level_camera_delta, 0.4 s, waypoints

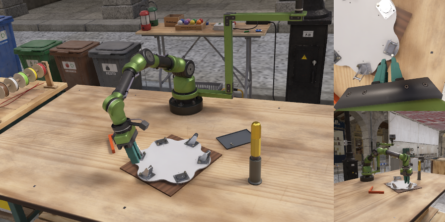R -182 699 1020, 21 98 -4, -18 0 -98, 14. Camera 783, -5 45 89, 100 10 0

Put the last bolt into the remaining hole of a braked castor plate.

R642497566510529529500
